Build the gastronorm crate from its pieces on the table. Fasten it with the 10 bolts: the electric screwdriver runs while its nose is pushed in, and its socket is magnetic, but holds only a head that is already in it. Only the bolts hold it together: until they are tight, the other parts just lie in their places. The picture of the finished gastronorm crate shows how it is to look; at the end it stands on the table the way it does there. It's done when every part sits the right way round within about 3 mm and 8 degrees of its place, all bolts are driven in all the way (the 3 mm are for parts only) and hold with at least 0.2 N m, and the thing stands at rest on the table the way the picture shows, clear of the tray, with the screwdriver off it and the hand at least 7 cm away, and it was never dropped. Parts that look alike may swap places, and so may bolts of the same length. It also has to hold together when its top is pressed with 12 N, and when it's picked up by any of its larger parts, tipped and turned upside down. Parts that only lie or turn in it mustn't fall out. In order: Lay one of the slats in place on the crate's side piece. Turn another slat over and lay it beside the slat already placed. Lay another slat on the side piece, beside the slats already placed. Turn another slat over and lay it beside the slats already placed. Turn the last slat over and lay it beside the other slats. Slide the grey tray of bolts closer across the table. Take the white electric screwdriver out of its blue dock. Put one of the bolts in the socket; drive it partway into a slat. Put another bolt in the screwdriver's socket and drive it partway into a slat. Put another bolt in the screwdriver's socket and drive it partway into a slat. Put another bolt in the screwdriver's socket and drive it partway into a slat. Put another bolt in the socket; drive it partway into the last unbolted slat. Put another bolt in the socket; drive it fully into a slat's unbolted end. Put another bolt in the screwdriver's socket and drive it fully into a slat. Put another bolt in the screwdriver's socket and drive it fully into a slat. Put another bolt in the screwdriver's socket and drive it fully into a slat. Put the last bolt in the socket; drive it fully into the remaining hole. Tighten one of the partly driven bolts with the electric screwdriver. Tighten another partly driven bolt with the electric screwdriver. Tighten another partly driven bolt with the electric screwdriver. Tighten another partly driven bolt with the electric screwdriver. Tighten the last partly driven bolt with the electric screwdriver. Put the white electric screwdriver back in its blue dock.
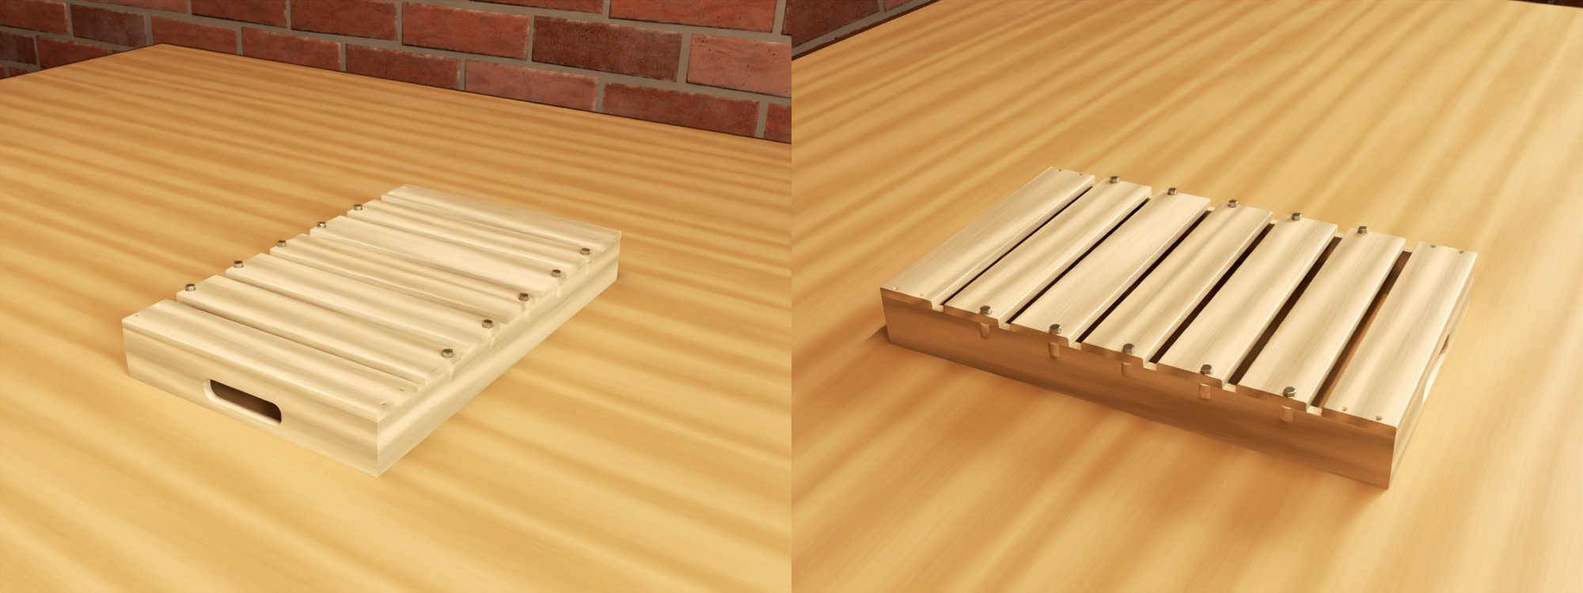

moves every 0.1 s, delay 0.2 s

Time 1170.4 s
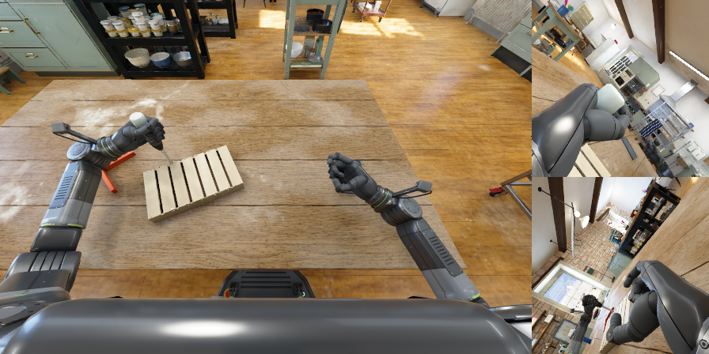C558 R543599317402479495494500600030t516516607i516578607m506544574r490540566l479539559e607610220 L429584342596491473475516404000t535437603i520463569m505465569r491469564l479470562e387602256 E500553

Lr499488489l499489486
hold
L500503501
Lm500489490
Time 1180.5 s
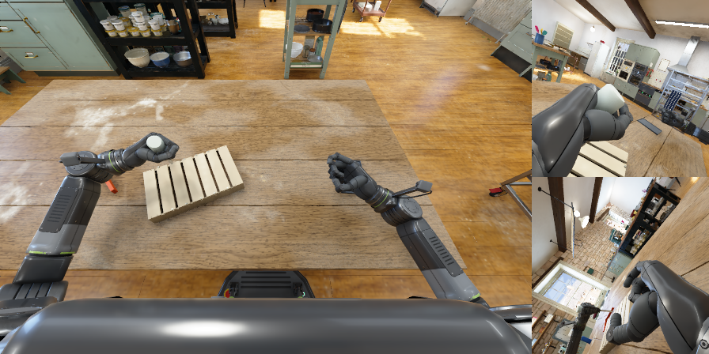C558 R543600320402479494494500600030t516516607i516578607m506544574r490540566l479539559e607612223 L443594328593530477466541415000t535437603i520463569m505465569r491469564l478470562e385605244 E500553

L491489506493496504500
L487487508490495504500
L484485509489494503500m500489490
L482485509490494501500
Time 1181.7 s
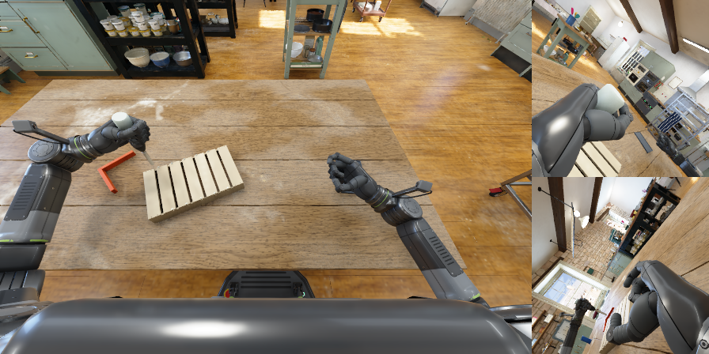C558 R543600320402479494494500600030t516516607i516578607m506544574r490540566l479539559e607612223 L423581338598502479479516404000t535437603i520463569m506465569r491469564l478470562e380598250 E500553

L491498504498504494500
L495500502499502497500l500489485
L499502501
L501502501
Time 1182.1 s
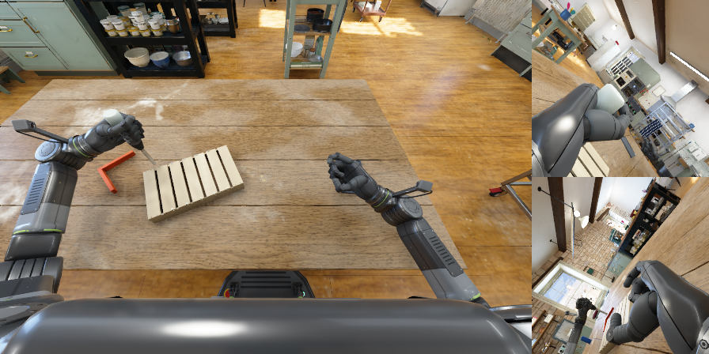C558 R543598316402479495495500600030t516516607i516578607m506544574r490540566l479539559e607610218 L419579337596490473475515404000t535437603i520463569m506465569r491469564l478470562e383599252 E500553

L501501500500501501500
Li500491487
L501499500500500501500m500489491
L501499500
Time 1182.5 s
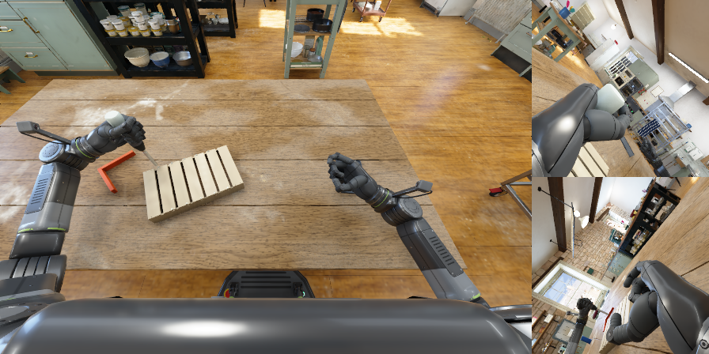C558 R543598316402479495495500600030t516516607i516578607m506544574r490540566l479539559e607610218 L419580337596490473474515404000t535437603i520463569m506465569r491469564l478470562e383599253 E500553

Lr498488490
hold
hold
Li501491487
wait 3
L501500500m499489491
L501502500
L501503500
L501503500
L502503500
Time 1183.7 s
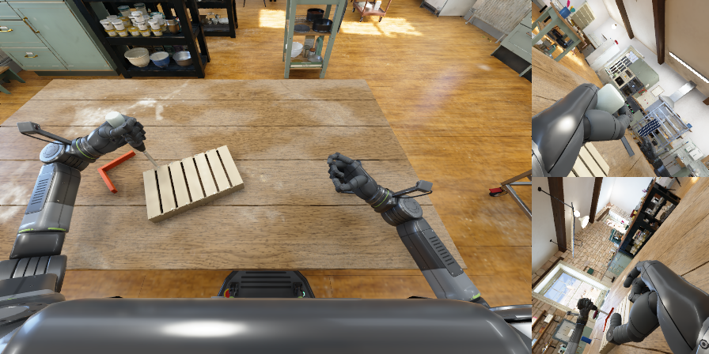C558 R543598316402479495495500600030t516516607i516578607m506544574r490540566l479539559e607610218 L419581337596490473475515404000t535437603i520463569m505465569r491469564l478470562e384600252 E500553

L502502500
hold
L501499500
L501499500
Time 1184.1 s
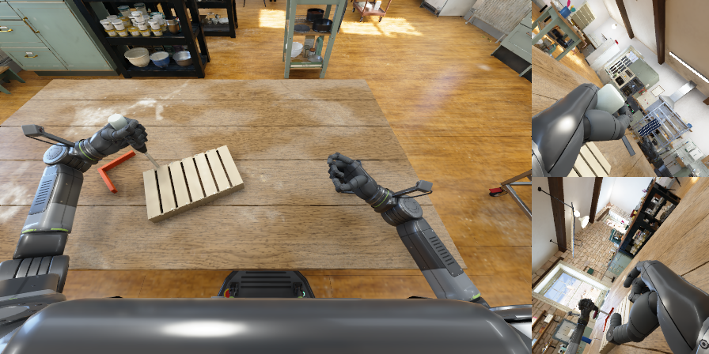C558 R543598316402479495495500600030t516516607i516578607m506544574r490540566l479539559e607610218 L419583337596490473475515404000t535437603i520463569m505465569r491469564l478470562e384600252 E500553

hold
Lr499488489
Lm500489490
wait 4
Ll499489486
hold
hold
L501500500
L501501500
L501502500
L501503501
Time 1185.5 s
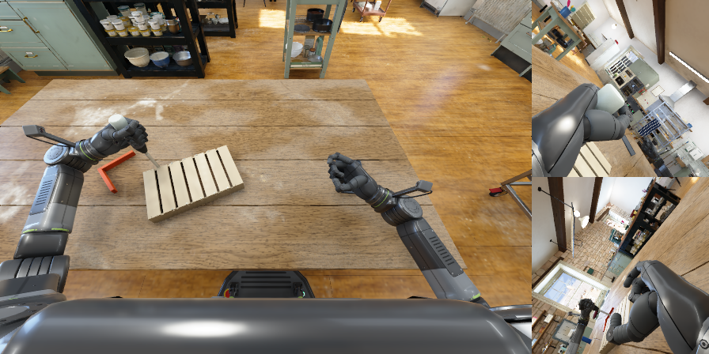C558 R543598316402479495495500600030t516516607i516578607m506544574r490540566l479539559e607610218 L419583337596490473475515404000t535437603i520463569m505465569r491469564l478470562e384600253 E500553

L500503501
L500503501l500489485
hold
hold
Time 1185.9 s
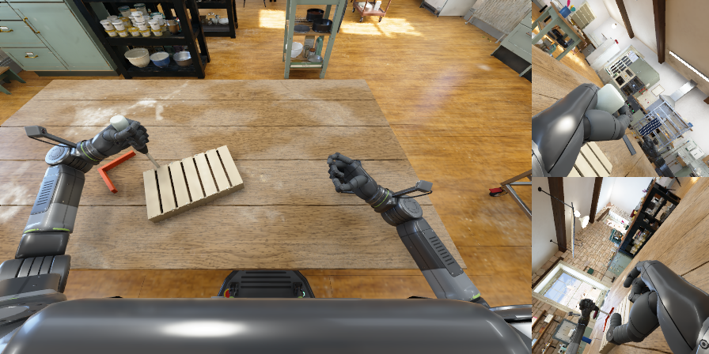C558 R545599315403479493493500600030t516516607i516578607m506544574r490540566l479539559e610611219 L420584334596490475476515404000t535437603i520463569m505465569r491469564l478470562e387601249 E500553

L500502501
L500503501
Lm500489491r498488490
hold
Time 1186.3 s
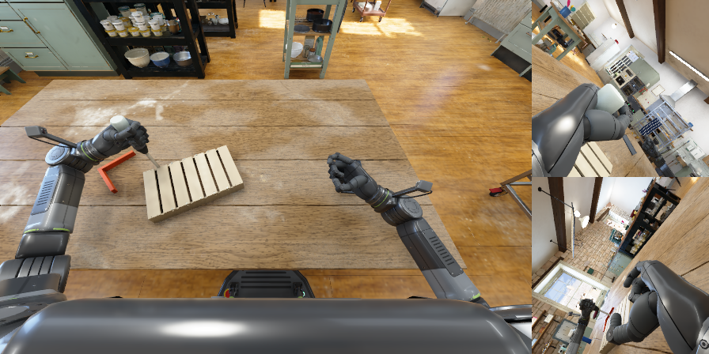C558 R545599315403479493493500600030t516516607i516578607m506544574r490540566l479539559e610611219 L420584334596491475476515404000t535437603i520463569m506465569r491469564l479470562e387601249 E500553

L499503501
hold
hold
hold
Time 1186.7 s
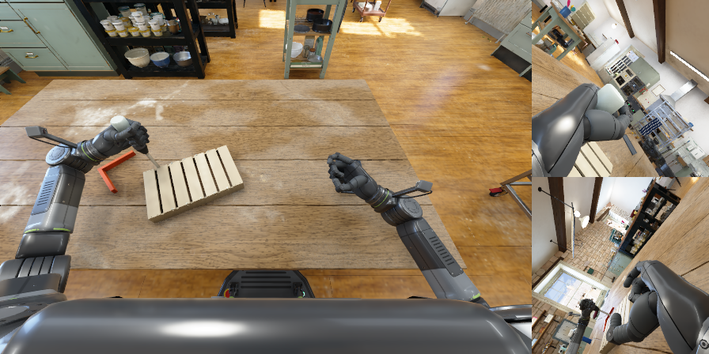C558 R545599315403479493493500600030t516516607i516578607m506544574r490540566l479539559e610611219 L420584334596491475476515404000t535437603i520463569m506465569r491469564l479470562e387601249 E500553

hold
L500503501
hold
Ll499489485
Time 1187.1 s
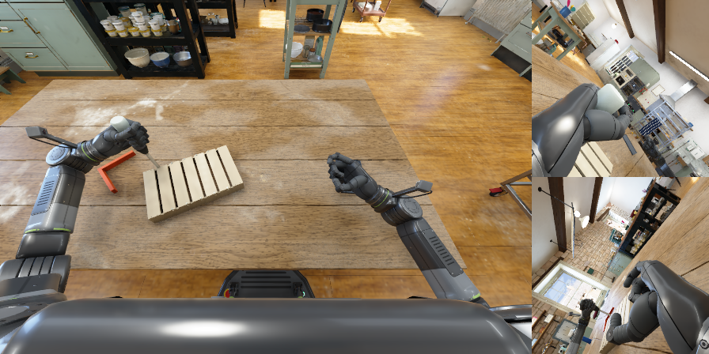C558 R545599315403479493493500600030t516516607i516578607m506544574r490540566l479539559e610611219 L420584334596490475476515404000t535437603i520463569m506465569r491469564l479470562e387601249 E500553

L499503501r499488489
hold
L499503501
Lm499489490
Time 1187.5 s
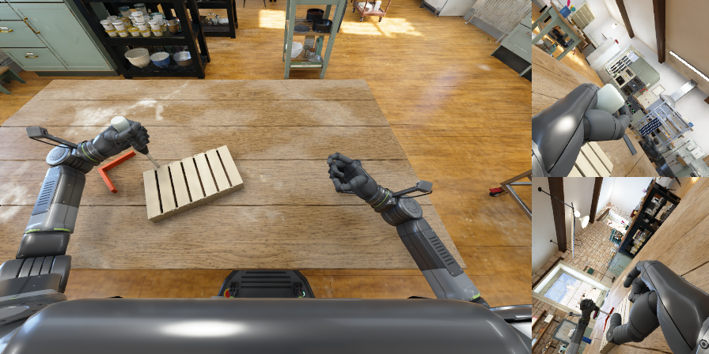C558 R545599315403479493493500600030t516516607i516578607m506544574r490540566l479539559e610611219 L420585334596491475476515404000t535437603i520463569m506465569r491469564l478470562e387601249 E500553

L500503501
hold
L499503501
L499503501
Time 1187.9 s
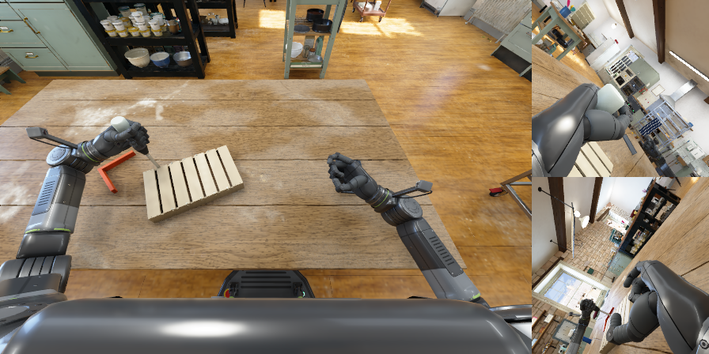C558 R545599315403479493493500600030t516516607i516578607m506544574r490540566l479539559e610611219 L420585334596491475476515404000t535437603i520463569m505465569r491469564l478470562e387601249 E500553

L499504501
hold
hold
hold
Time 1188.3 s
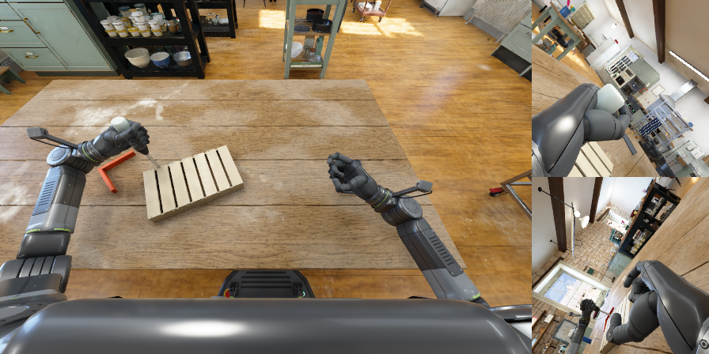C558 R545599315403479493493500600030t516516607i516578607m506544574r490540566l479539559e610611219 L420585334596491475476515404000t535437603i520463569m505465569r491469564l478470562e387601249 E500553

hold
hold
L499504501
hold
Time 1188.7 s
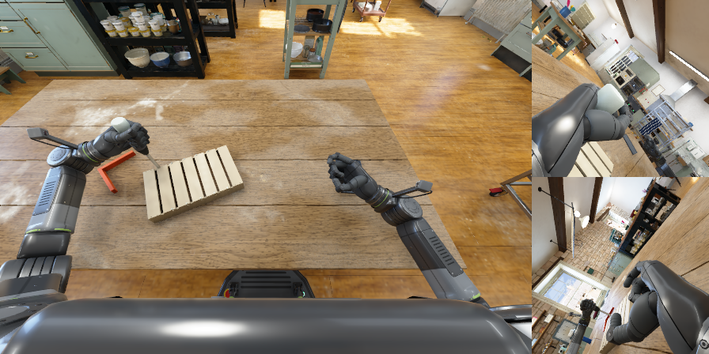C558 R545599315403479493493500600030t516516607i516578607m506544574r490540566l479539559e610611219 L420585334596491475476515404000t535437603i520463569m505465569r491469564l478470562e387601249 E500553

L499504502
Lm500489490
hold
hold
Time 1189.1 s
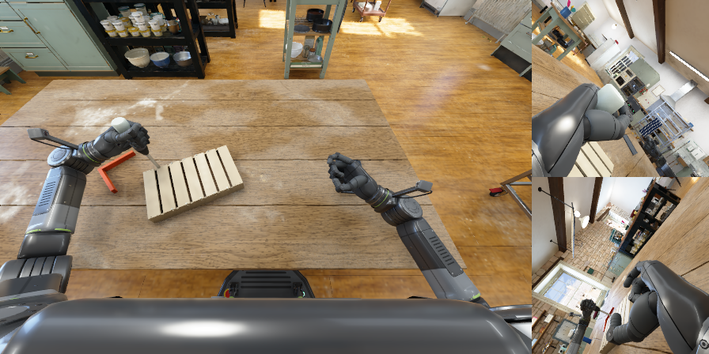C558 R545599315403478493493500600030t516516607i516578607m506544574r490540566l479539559e610611219 L420585334596491475477515404000t535437603i520463569m505465569r491469564l478470562e387601249 E500553

Lr498488489
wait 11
Ll500489484
hold
hold
hold
hold
L500503501
L500503500
L500502500500500500500r499488489
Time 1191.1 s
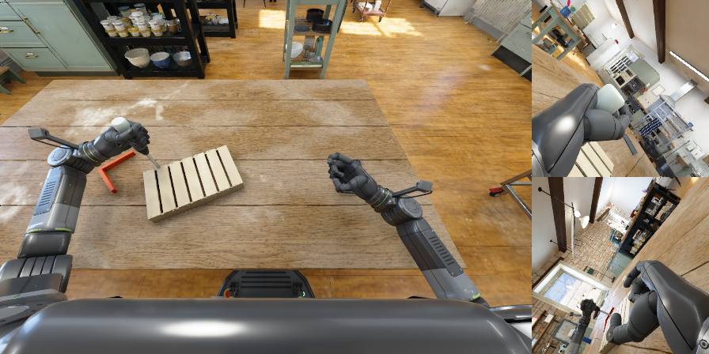C558 R545599315403478493493500600030t516516607i516578607m506544574r490540566l479539559e610611219 L420585334596491475476515404000t535437603i520463569m506465569r491469564l479470562e387601249 E500553

L501501499501500501500
L503501497502500502500
L504501496503500502500l499489485
L506502493505500504500
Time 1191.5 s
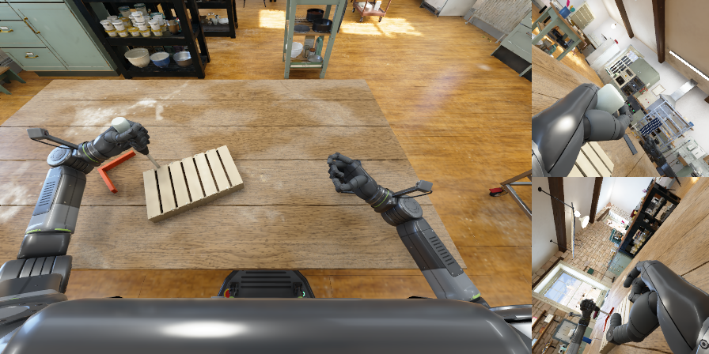C558 R545599315403479493493500600030t516516607i516578607m506544574r490540566l479539559e610611219 L421585333596492475476516404000t535437603i520463569m506465569r491469564l479470562e387601248 E500553

L509504489507500506500
L512507484510500508500
L514509482512500510500
L516511481513500512500
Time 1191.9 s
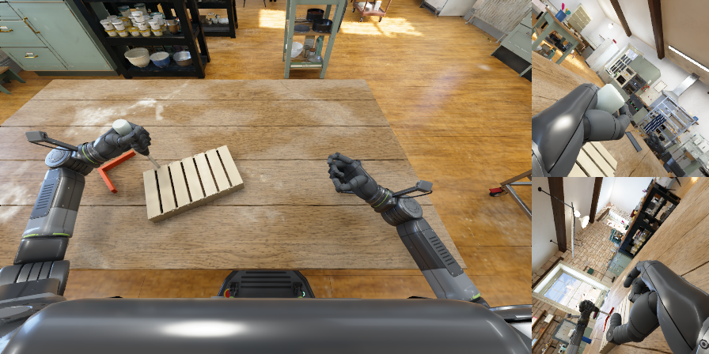C558 R545599315403479493493500600030t516516607i516578607m506544574r490540566l479539559e610611219 L424586330597501474475522406000t535437603i520463569m506465569r491469564l478470562e387602244 E500553

L516513482513500512500r498488489
L514512484512500511500
L512509486510500509500
L509503489508500507500
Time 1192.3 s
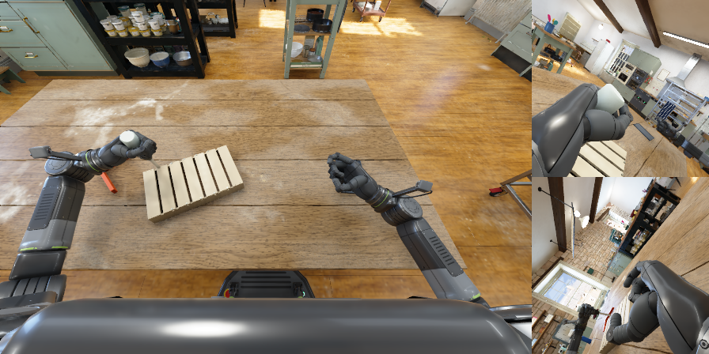C558 R545599315403479493493500600030t516516607i516578607m506544574r490540566l479539559e610611219 L430592322595520476470535411000t535437603i520463569m506465569r491469564l478470562e388604237 E500553

L506497492505500505500
L505494495
L503493498
L502494500
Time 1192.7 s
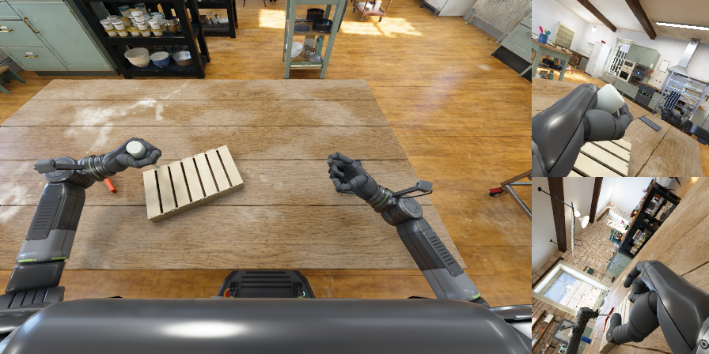C558 R543598316402479495495500600030t516516607i516578607m506544574r490540566l479539559e607610218 L432594321592530477466541415000t535437603i520463569m506465569r491469564l478470562e385605237 E500553

hold
L500498500501500501500
hold
hold
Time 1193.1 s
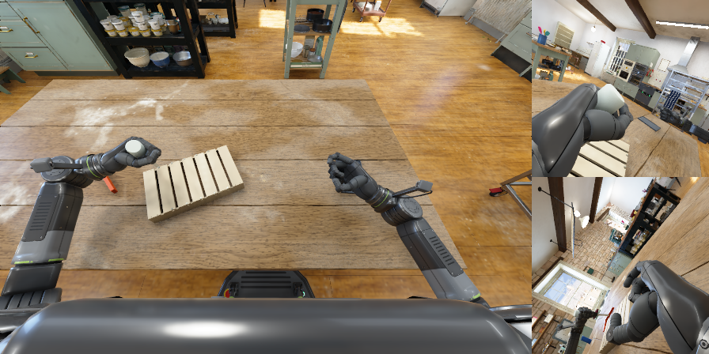C558 R543598318403479494494500600030t516516607i516578607m506544574r490540566l479539559e608610221 L432592321593530478466540415000t535437603i520463569m506465569r491469564l478470562e385604237 E500553

hold
hold
hold
hold
hold
Lm499489490
Lr499488489
hold
hold
hold
Lm500489490
hold
hold
hold
hold
hold
hold
Ll500489485
hold
hold
hold
hold
hold
hold
Lr498488490
hold
hold
hold
hold
Li501491486
hold
Ll499489485
hold
Lr499488489
hold
hold
hold
hold
hold
Lm500489491
hold
hold
hold
hold
hold
hold
Ll500489485
hold
hold
hold
hold
hold
Li500491487
hold
hold
hold
hold
hold
hold
Li501491487
Lr498488490l499489485
Lm499489490
hold
hold
hold
hold
Lm500489490
hold
hold
Lr499488489
hold
hold
hold
hold
Ll500489485
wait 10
Li501491487
hold
hold
hold
hold
hold
hold
Lm500489491
hold
hold
hold
hold
L501497501
L501494501
L500489501l499489486
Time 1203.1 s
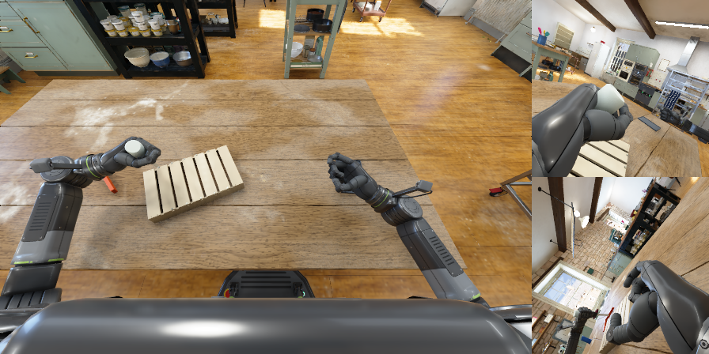C558 R543598318403479494494500600030t516516607i516578607m506544574r490540566l479539559e608610221 L432592321593530478466541415000t535437603i520463569m506465569r491469564l479470562e385604237 E500553

L500484500
L500483500
L501486500
L501491501m500489490
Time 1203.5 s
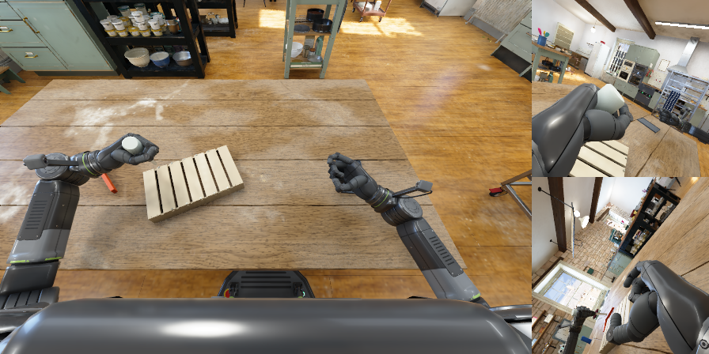C558 R543598318403479494494500600030t516516607i516578607m506544574r490540566l479539559e608610221 L432587321593531478466541415000t535437603i520463569m506465569r491469564l478470562e384603238 E500553

L500495501
hold
L500498500
hold
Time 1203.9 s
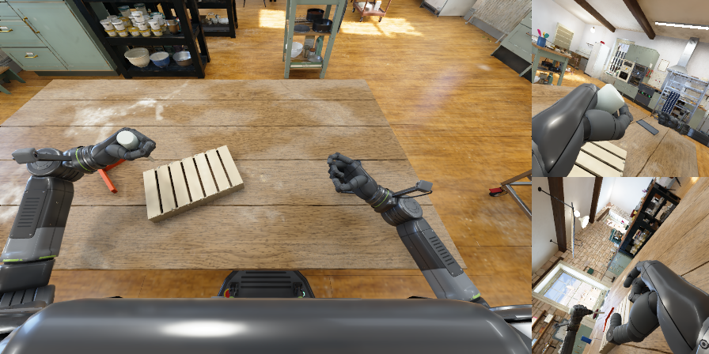C558 R543598318403479494494500600030t516516607i516578607m506544574r490540566l479539559e608610221 L432585321593531478466541415000t535437603i520463569m506465569r491469564l478470562e384602238 E500553

hold
B499505500
Lr498488490 B499513500
Ll500489485 B498523500
Lm499489490 B497532500
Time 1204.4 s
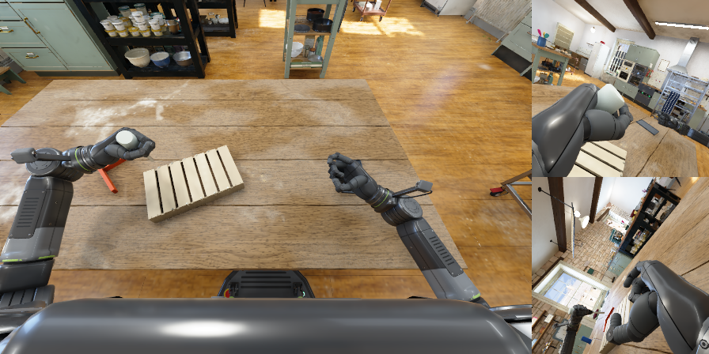C558 R544599315403478493493500600030t516516607i516578607m506544574r490540566l479539559e608610218 L433585317593531479467541415000t535437603i520463569m506465569r491469564l478470562e384602234 E500553

B495541500
B495547500
Ll499489485 B494553500
L500499500 B494559501
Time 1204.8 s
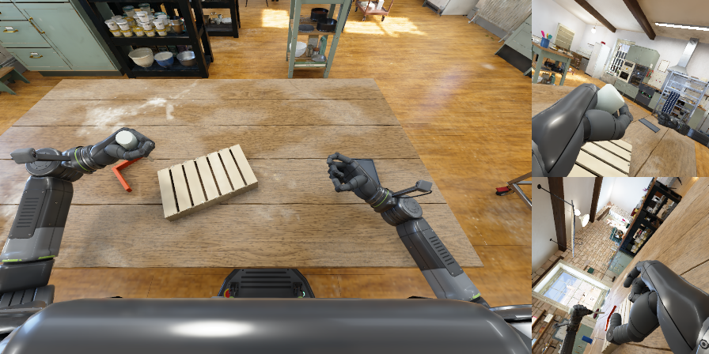C558 R542600319403479494493500600030t516516607i516578607m506544574r490540566l479539559e607612222 L431586322593531478467541415000t535437603i520463569m505465569r491469565l478470562e383604239 E500553

Lr499488489 B494564501
B493567500
B493569500
B493570500
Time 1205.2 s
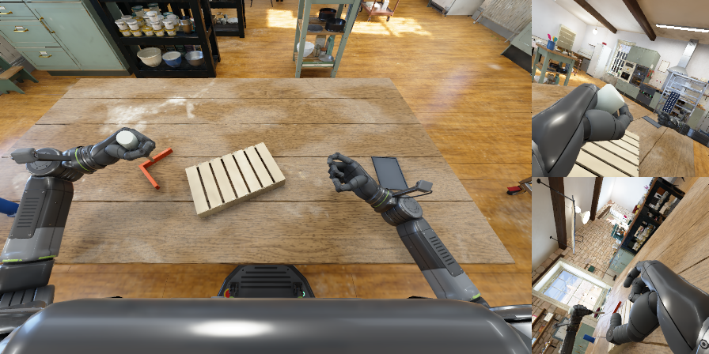C557 R536599319403478494494500600030t516516607i516578607m506544574r490540566l479539559e600611221 L425585322593531478466541415000t535437603i520463569m505465569r491469564l478470562e375603240 E500553

Lm500489490 B493569501
B492567500
B493564500
B494561500
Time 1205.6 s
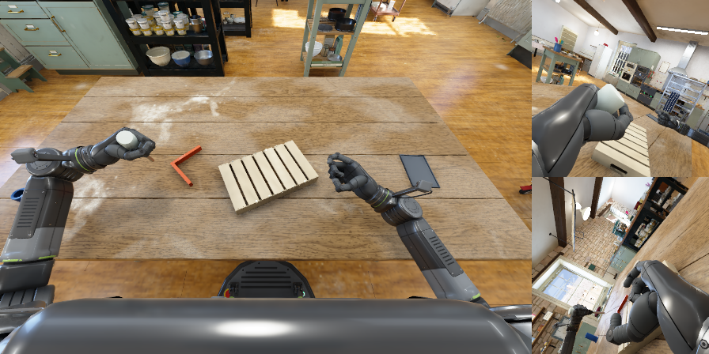C558 R535601315402479495494500600030t516516607i516578607m506544574r490540566l479539559e599613217 L424587319593530477466541415000t535437603i520463569m505465569r491469564l478470562e375605237 E500553

B494555501
B495548500
B496540500
B497532500
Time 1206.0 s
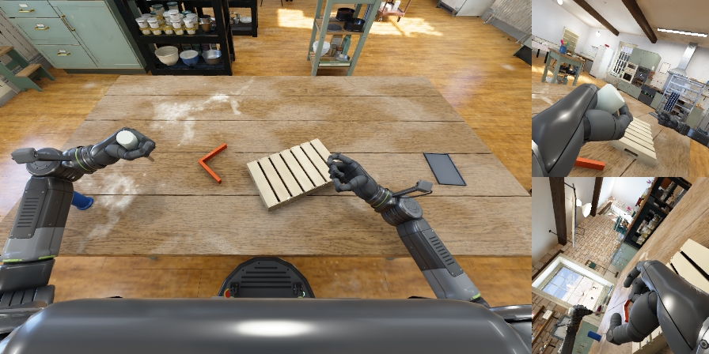C558 R539599316402479494494500600030t516516607i516578607m506544574r490540566l479539559e605611219 L428586319593530478467541415000t535437603i520463569m505465569r491469564l478470562e380603236 E500553

B497524500
B498515500
hold
hold
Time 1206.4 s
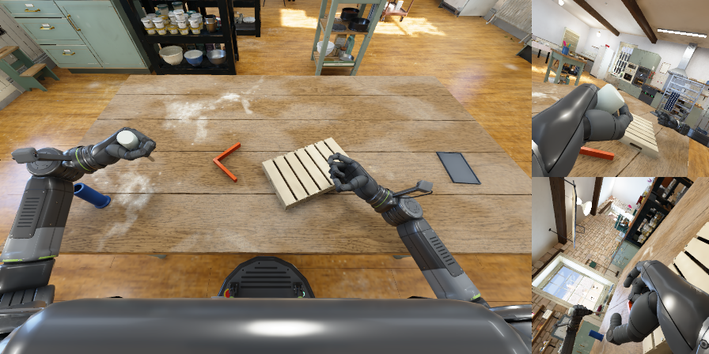C558 R543599319403479494493500600030t516516607i516578607m506544574r490540566l479539559e609611222 L432585322593530478467541415000t535437603i520463569m505465569r491469564l478470562e384603239 E500553

hold
hold
hold
hold
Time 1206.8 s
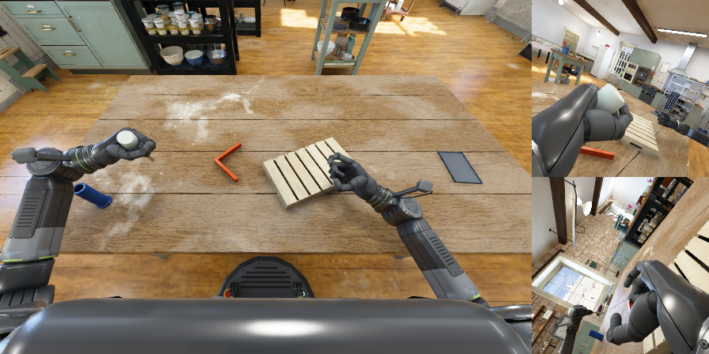C558 R544599319403478494493500600030t516516607i516578607m506544574r490540566l479539559e609611222 L433585322593531478467541415000t535437603i520463569m505465569r491469564l478470562e384603239 E500553

hold
hold
hold
hold
Ll500489484
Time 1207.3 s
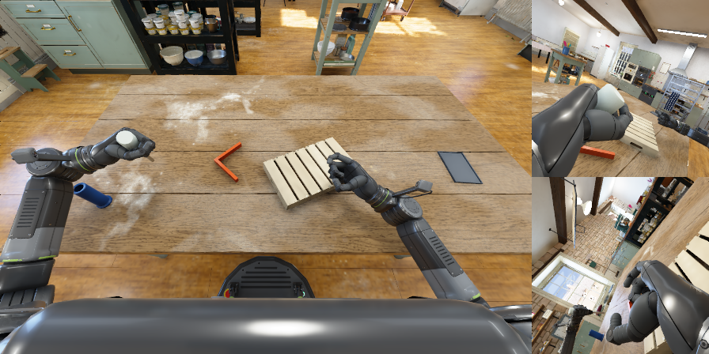C558 R544599319403479493493500600030t516516607i516578607m506544574r490540566l479539559e609611222 L433585322593530478467541415000t535437603i520463569m505465569r491469564l478470562e385603239 E500553

hold
hold
hold
hold
hold
hold
hold
Lm500489491
hold
Ll499489485
hold
hold
hold
hold
Ll500489485
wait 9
R503498500499500500500 L498497501500499501500
R507494499498500499500 L494493501499497500500
R513488497496500497500 L486486502498494499500
R521480495493500496500 L477478502497490497500
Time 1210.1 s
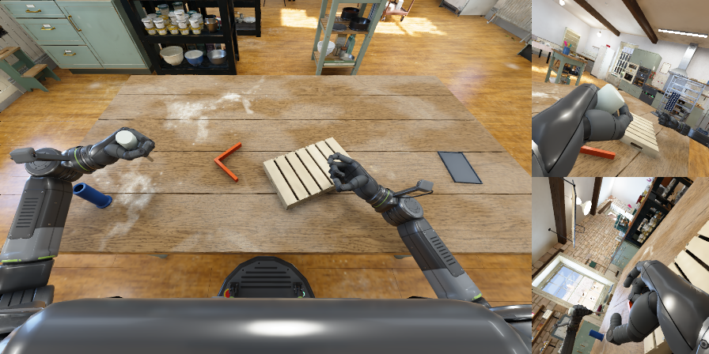C558 R545598319402479494493501600030t516516607i516578607m506544574r490540566l479539559e611610222 L432584322593530480468540414000t535437603i520463569m506465569r491469564l479470562e384602239 E500553

R528475491493500496500e523472487 L468472503495487496500m499489490
R533475486496501498500 L462468503494484495500
R534482482500502501500 L458467502494483494500
R535490479505501504500e484509475 L457468499494483493500
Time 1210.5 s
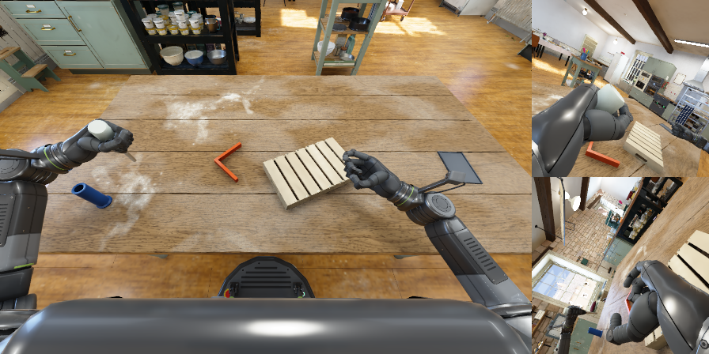C558 R553590316401484497495510599030t516516607i516578607m506544574r490540566l479539559e616600217 L417574326597523494486536408000t535437603i520463569m505465569r491469564l479470562e378599235 E500553

R530497481507499505500e475521481 L458473498495483492500
R523501485507498504500 L457477496496483491500
R513502491505498503500 L456483495496483490500e502498480
R506502497 L456488494497484490500
